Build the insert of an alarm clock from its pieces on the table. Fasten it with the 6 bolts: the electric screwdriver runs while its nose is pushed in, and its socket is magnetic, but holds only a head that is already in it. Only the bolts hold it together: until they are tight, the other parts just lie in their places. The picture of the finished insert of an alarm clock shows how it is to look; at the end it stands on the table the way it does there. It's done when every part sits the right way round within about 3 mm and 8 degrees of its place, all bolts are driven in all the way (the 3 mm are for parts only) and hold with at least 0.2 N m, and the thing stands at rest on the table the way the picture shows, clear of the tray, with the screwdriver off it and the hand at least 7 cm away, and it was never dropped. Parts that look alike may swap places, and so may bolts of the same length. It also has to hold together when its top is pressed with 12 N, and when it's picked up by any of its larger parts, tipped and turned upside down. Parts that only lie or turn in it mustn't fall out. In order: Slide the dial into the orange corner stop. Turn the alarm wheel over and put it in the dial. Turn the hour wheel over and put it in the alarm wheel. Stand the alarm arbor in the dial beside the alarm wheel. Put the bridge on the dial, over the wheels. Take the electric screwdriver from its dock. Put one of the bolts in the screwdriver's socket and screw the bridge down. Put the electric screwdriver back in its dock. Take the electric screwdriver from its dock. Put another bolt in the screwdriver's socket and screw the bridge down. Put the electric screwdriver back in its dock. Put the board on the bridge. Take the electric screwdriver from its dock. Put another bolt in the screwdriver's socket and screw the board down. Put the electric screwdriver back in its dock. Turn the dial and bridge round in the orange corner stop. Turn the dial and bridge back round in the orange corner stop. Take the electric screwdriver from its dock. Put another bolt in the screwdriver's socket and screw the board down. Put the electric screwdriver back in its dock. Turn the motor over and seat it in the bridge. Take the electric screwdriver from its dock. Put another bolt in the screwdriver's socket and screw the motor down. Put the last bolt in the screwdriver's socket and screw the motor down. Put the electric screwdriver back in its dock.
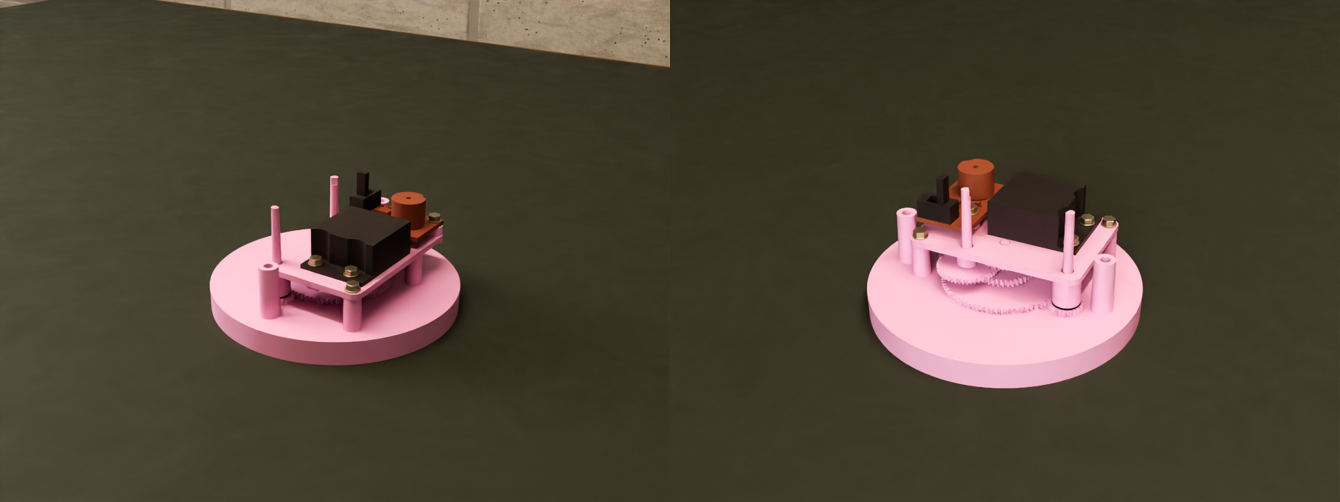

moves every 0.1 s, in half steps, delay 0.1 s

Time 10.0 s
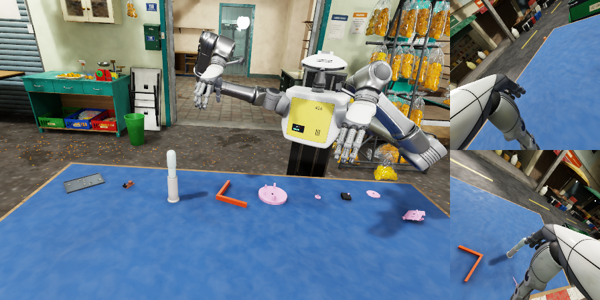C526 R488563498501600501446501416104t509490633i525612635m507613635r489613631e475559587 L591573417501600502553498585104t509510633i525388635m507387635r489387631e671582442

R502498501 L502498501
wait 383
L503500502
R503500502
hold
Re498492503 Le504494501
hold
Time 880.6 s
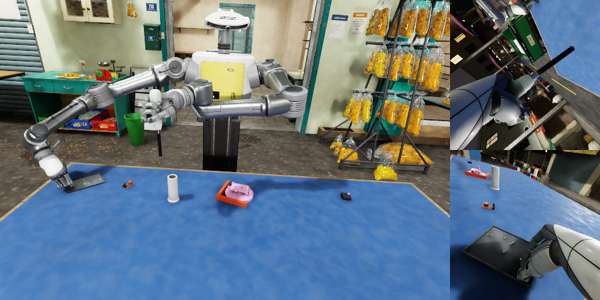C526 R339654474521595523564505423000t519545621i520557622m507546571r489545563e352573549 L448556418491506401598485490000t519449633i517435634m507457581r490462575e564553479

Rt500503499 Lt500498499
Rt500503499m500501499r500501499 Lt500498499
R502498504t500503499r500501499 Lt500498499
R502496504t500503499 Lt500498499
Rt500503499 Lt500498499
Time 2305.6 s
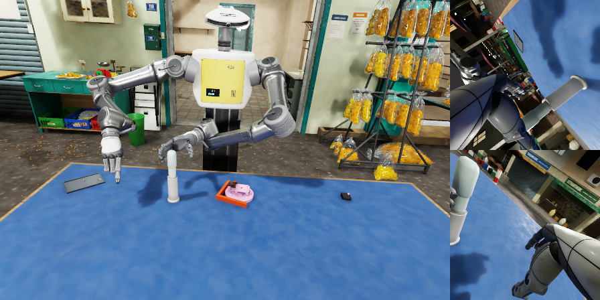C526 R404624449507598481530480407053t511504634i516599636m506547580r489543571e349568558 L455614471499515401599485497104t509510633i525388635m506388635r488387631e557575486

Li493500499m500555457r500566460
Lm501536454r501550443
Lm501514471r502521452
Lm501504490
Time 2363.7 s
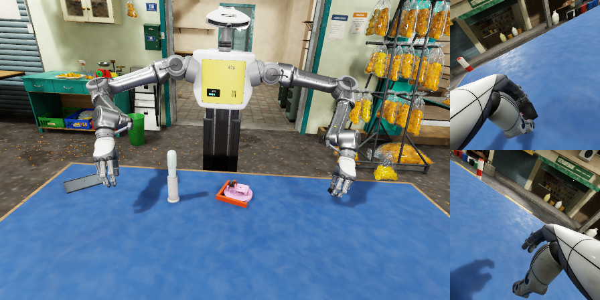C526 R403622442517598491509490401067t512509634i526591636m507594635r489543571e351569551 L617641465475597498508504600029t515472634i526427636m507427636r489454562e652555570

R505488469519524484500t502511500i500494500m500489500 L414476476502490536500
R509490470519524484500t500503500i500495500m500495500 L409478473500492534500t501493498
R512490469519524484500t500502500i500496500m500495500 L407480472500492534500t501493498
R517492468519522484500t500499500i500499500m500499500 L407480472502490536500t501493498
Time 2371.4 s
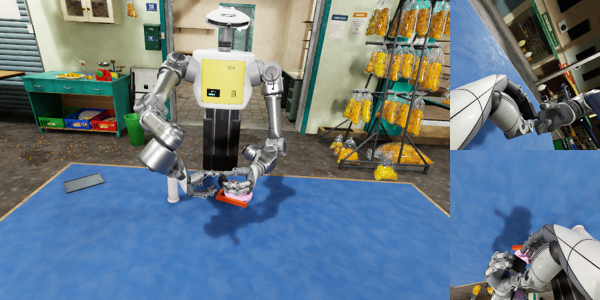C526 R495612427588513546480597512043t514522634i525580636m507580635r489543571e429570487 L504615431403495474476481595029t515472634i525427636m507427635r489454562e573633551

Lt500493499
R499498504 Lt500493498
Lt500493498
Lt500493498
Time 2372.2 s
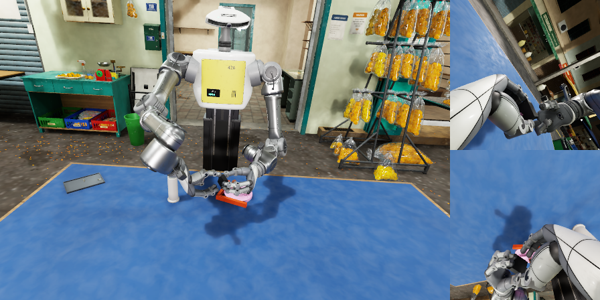C526 R496612427588513546480597512043t514522634i525580636m507580635r489543571e429570487 L504615431403495474476481595029t515472634i525427636m507427635r489454562e573633551

Lt500493498
Lt500493498
Lt500493498
Lt500493499
Lt500493499
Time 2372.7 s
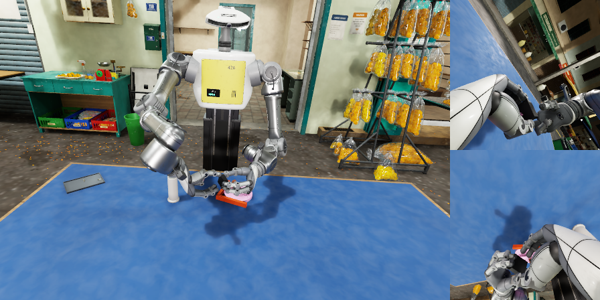C526 R496612427588513546480597512043t514522634i525580636m507580635r489543571e429570487 L504615431403495474476481595029t515472633i525427636m507427635r489454562e573633551

R503498507 Lt500493499
R504500508498502499500 Lt500493499
R508502510 Lt500493498
R510502514e496502502 Lt500493498
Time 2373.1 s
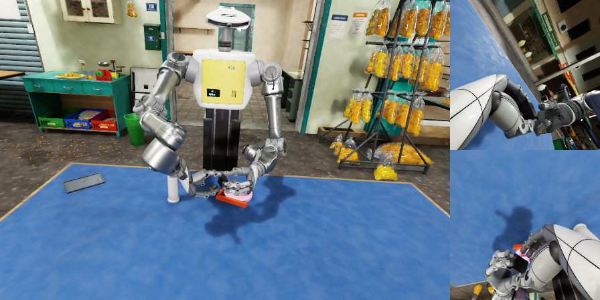C526 R496613428588513545480597511043t514522634i525580636m507580635r489543571e428571487 L504615431403495474476481595029t515472634i525427636m507427635r489454562e573633551

R512502514500502500500 Lt500493498
R510500510 Lt500493499
R507500507 Lt500493499
R503500507 Lt500493499
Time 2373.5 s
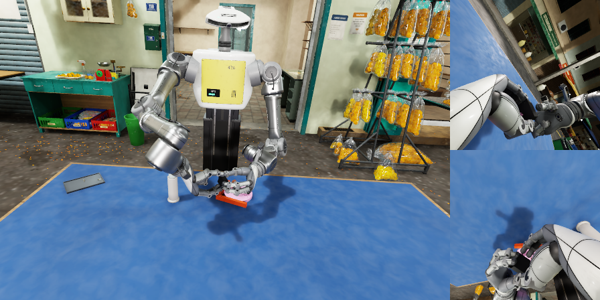C526 R499613430589513545480597512043t514522634i525580636m507580635r489543571e426572488 L504615431403495474476481595029t515472634i525427636m507427635r489454562e573633551

R501500506 Lt500493499
Lt500493499
Lt500493498
Lt500493498
Lt500493498
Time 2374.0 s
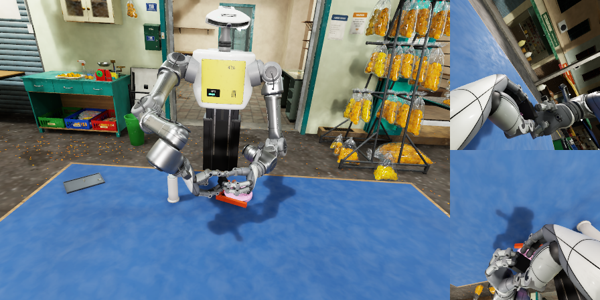C526 R499614430589513545480597512043t514522634i525580636m507580635r489543571e426573488 L504615431403495474476481595029t515472634i525427636m507427635r489454562e573633551

Lt500493499
Lt500493499
Lt500493499
Lt500493499
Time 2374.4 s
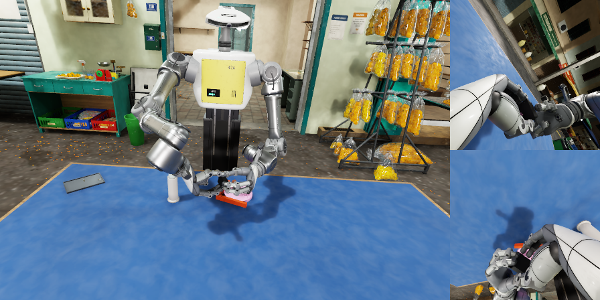C526 R499614430589513545480597512043t514522634i525580636m507580635r489543571e426573488 L504615431403495474476481595029t515472634i525427636m507427635r489454562e573633551

Lt500493499
Lt499493498
Lt499493498
Lt499493498
Lt499493499
Lt499493499
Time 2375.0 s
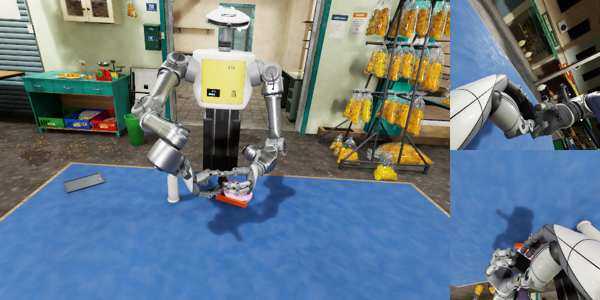C526 R499614430589513545480597512043t514522634i525580636m507580635r489543571e426573488 L504615431403495474476481595029t515472634i525427636m507427635r489454562e573633551

Lt499493499
Lt499493499
Lt499493498
Lt499493498
Lt499493498
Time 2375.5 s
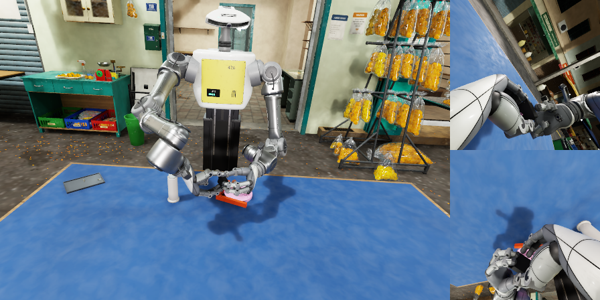C526 R499614430589513545480597512043t514522634i525580636m507580635r489543571e426573488 L504615431403495474476481595029t515472634i525427636m507427635r489454562e573633551

Lt499493499
Lt499493499
Lt499493499
Lt499493499
Lt499493499
Lt499493498
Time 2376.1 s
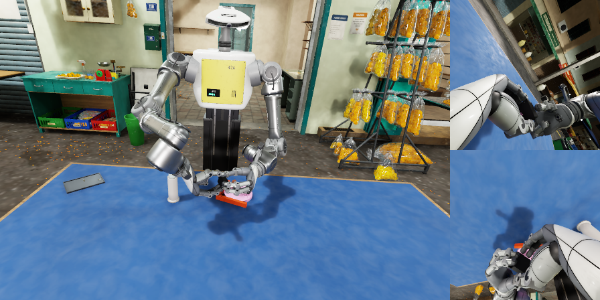C526 R499614430589513545480597512043t514522634i525580636m507580635r489543571e426573488 L504615431403495474476481595029t515472634i525427636m507427635r489454562e573633551

Lt499493498
Lt499493498
Lt499493499
Lt499493499
Lt499493499
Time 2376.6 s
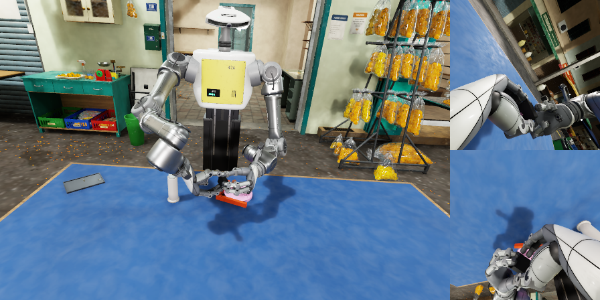C526 R499614430589513545480597512043t514522634i525580636m507580635r489543571e426573488 L504615431403495474476481595029t515472634i525427636m507427635r489454562e573633551

Lt499493498m500503500
Lt499493498
Lt499493498
Lt499493499m500503499
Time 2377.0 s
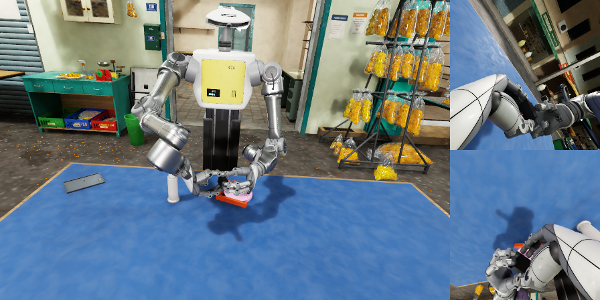C526 R499614430589513545480597512043t514522634i525580636m507580635r489543571e426573488 L504615431403495474476481595029t515472634i525427636m507427636r489454562e573633551

Lt499493499
Lt499493499
Lt499493498
R500496503 Lt499493498
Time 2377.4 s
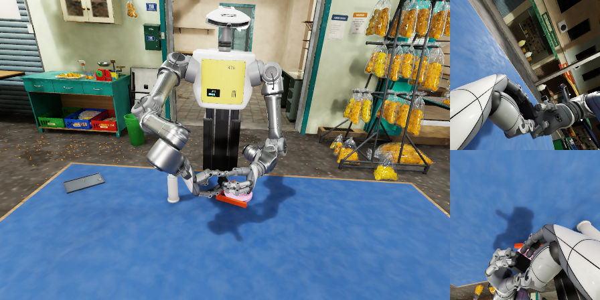C526 R499614430589513545480597512043t514522634i525580636m507580635r489543571e426573488 L504615431403495474476481595029t515472634i525427636m507427636r489454562e573633551

Lt499493498
Lt499493499
R500498503 Lt499493499
Lt499493499
Lt499493498
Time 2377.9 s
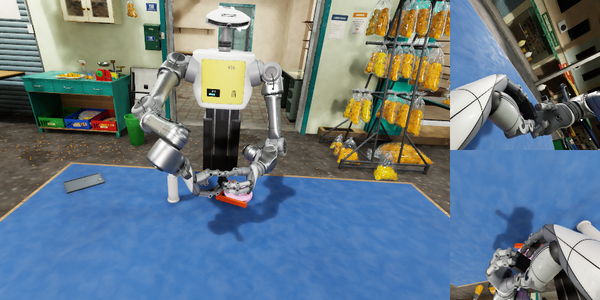C526 R499613430589512545480597512043t514522634i525580636m507580635r489543571e427573488 L504615431403495474476481595029t515472634i525427636m507427636r489454562e573633551

Lt499493498
Ri500499500m500499500 Lt499493498
Rt501504500i500495500m500496500 Lt499493499
Rt501507500i500492500m500492500 Lt499493499
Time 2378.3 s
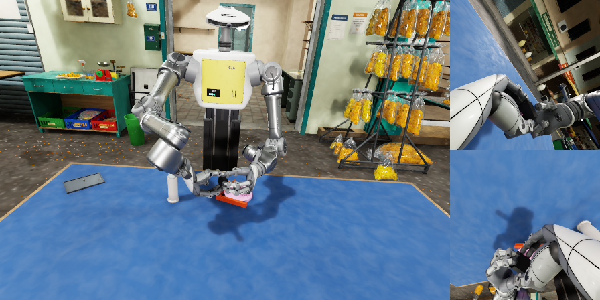C526 R499613430589513545480597512042t514522634i525580636m507580635r489543571e427573488 L504615431403495474476481595029t515472634i525427636m507427636r489454562e573633551

Rt502510500i500494500m500490500 Lt499493499
Rt501503500i500494500m500495500 Lt499493498
Rt500499500i500498500m500499500 Lt499493498
Rt500504499i500497499m500498499r500500499 Lt499493498
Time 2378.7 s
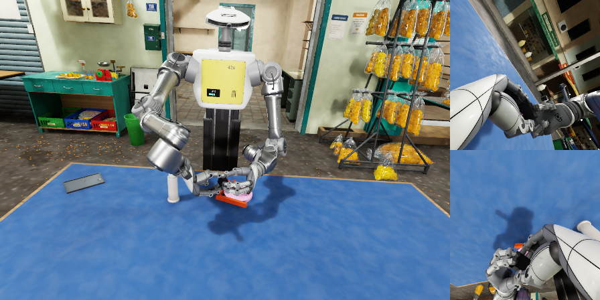C526 R499613430589513545480597512030t515527634i525573636m507573636r489543571e427573488 L504615431403495474476481595029t515472634i525427636m507427636r489454562e573633551

Rt501508498i500497498m500497498r500500497 Lt499493499
Rt501508499i500497499 Lt499493499
Rt501508499i499496500m500496499r500500497 Lt499494499i499504499
Rt501507499i499495500r500500497 Lt499493499
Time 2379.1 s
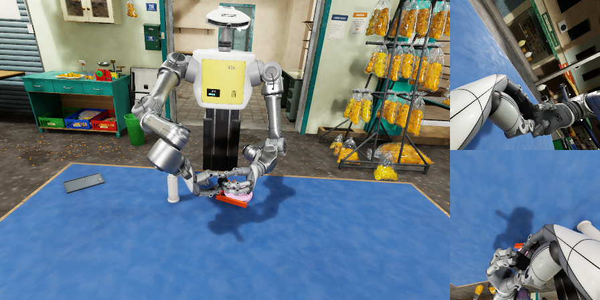C526 R499613430589513545480597512029t515527634i526573636m507573635r489543568e427573488 L504615431403495474476481595029t515472634i525427636m507427636r489454562e573633551

Rt501507499r500500497 Lt499493498
Rr500500497 Lt499493498i500503499
Rr500501497 Lt499493498
Lt499493498
Rr500501498 Lt499493499
Rr500501499 Lt499493499
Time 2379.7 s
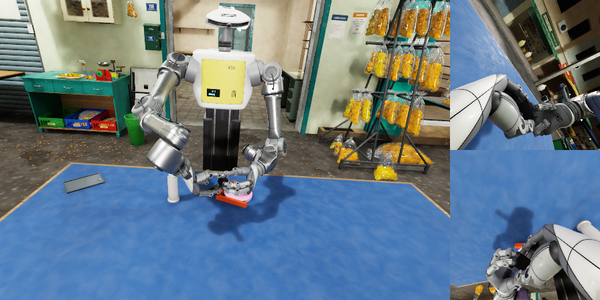C526 R499613430589513545480597512029t515527634i525572636m507572636r489544563e427573488 L504615431403495474476481595029t515472634i525427635m507427635r489454562e573633551

Rr500501499 Lt499493499
Rr500501499 Lt499493498
Lt499493498
Lt499493498
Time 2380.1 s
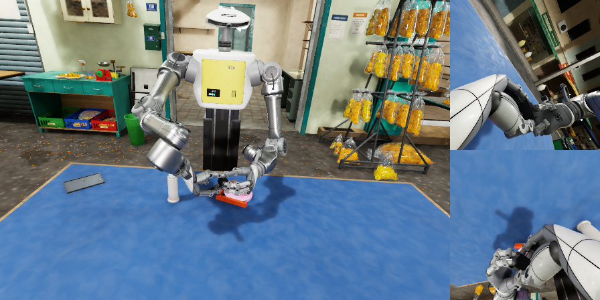C526 R499613430589513545480597512029t515527634i525572636m507572636r489546562e427573488 L504615431403495474476481595029t515472634i525427635m507427635r489454562e573633551

Lt499493499
Lt499493499
Lt499493499
Lt499493499
Lt499493499
Lt499493499
Lt499493498
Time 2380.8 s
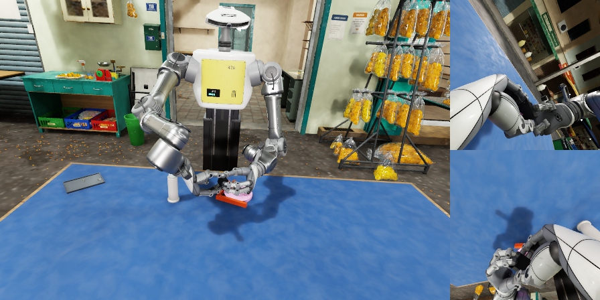C526 R499613430589513545480597512029t515527634i525572636m507572636r489546562e427573488 L504615431403495474476481595029t515472634i525427635m507427635r489454562e573633551

Lt499493498
Lt499493498
Lt499493499
Lt499493499
Lt499493499
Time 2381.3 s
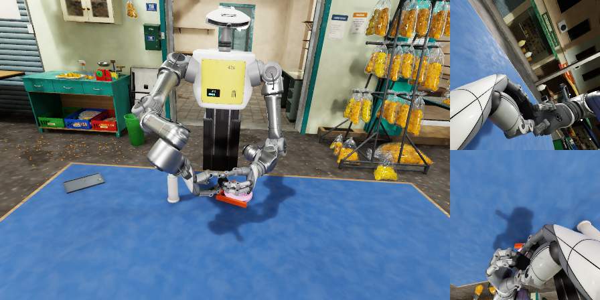C526 R499613430589513545480597512029t515527634i525572636m507572636r489546562e427573488 L504615431403495474476481595029t515472634i525427635m507427635r489454562e573633551

Lt499493498
Lt499493498
Lt499493498
Lt499493499
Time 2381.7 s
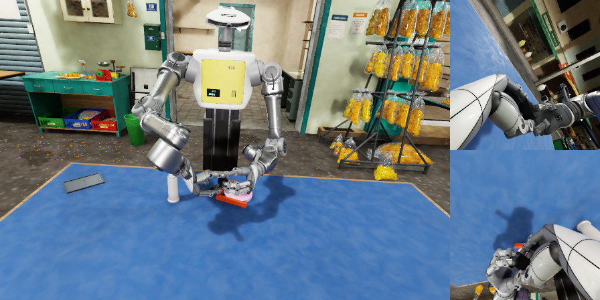C526 R499613430589513545480597512029t515527634i525572636m507572636r489546562e427573488 L504615431403495474476481595029t515472634i525427635m507427635r489454562e573633551

Lt499493499
Lt499493499
Lt499493498
Lt499493498
Lt499493498
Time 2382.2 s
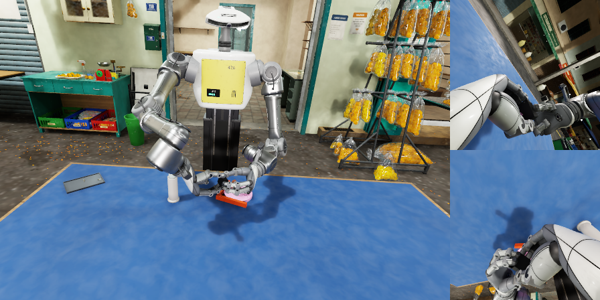C526 R499613430589513545480597512029t515527634i525572636m507572636r489546562e427573488 L504615431403495474476481595029t515472634i525427635m507427635r489454562e573633551

Lt499493499
Lt499493499
Lt499493499
Rt501508498 Lt499493498
Rt501508498 Lt499493498
Lt499493498
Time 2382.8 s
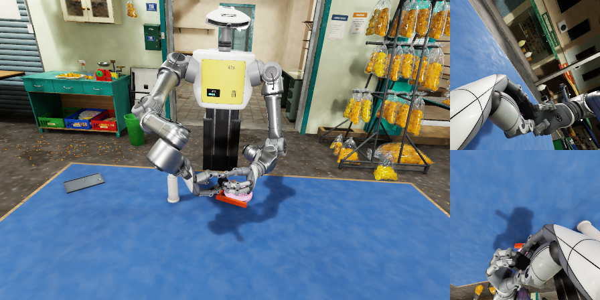C526 R499613430589513545480597512029t515527634i525572636m507572636r489546562e427573488 L504615431403495474476481595029t515472634i525427635m507427635r489454562e573633551

Lt499494499
Rt501507499 Lt499497500i500501500m500502500
Lt500500501i500499500m500499500
Lt500501500
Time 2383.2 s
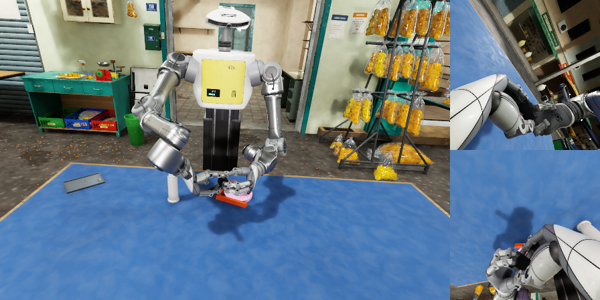C526 R499613430589513545480597512029t515527634i525572636m507572636r489546562e427573488 L504615431403495474476481595030t515473634i526427635m507427636r489454562e573633551

Li500499500m500499500
Lt500501499i500499500m500499500
Lt500502500i500498500m500498500
Lt499505500i500494500m500494500r500500501
Lt499508500i500491500m500491500r500501505
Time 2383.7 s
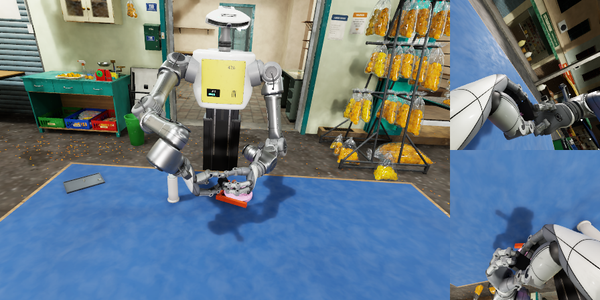C526 R499613430589513545480597512029t515527634i525572636m507572636r489546562e427573488 L504615431403495474476481595034t514475634i526425635m507425636r489454562e573633551

Lt498510500i500489500m500489500r500501506
Lt499509500i500491500m500491500r500501506
Lr500501504
Lr500501503
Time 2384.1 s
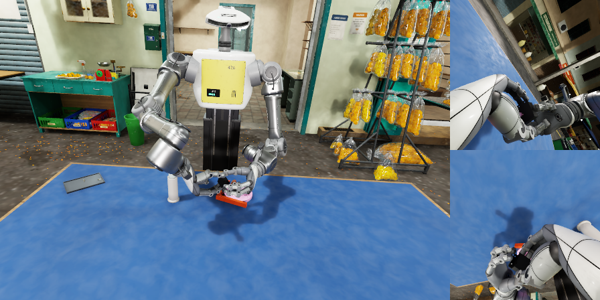C526 R499613430589513545480597512029t515527634i525572636m507572636r489546562e427573488 L504615431403495474476481595057t513486634i526413636m507413636r489456569e573633551

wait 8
L500498503
L502498504
L508498506
L516498509
